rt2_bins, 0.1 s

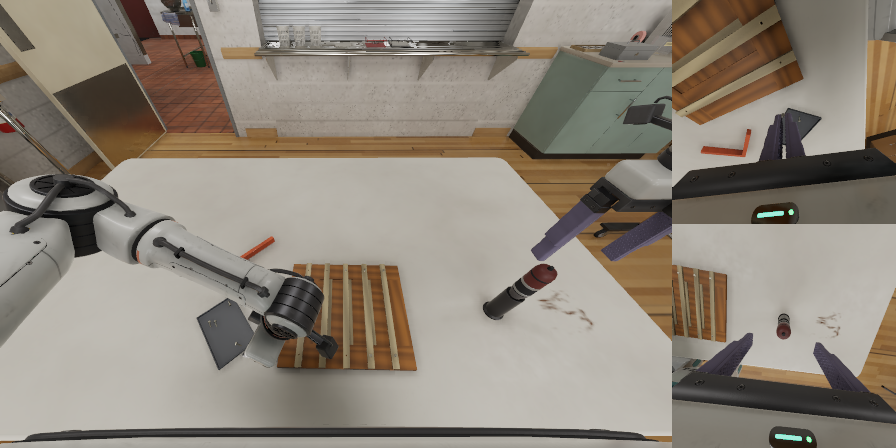R 369 -414 275, 0 0 -100, 0 -100 0, 114. L 304 160 67, 15 42 -90, -95 32 0, 6. Base. Head 0 48. Camera 149 0 591, 67 0 -74, 0 -100 0

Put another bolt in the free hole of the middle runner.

0 128 128 128 128 128 128 28 125 114 129 109 133 134 255 128 128 128 128 128
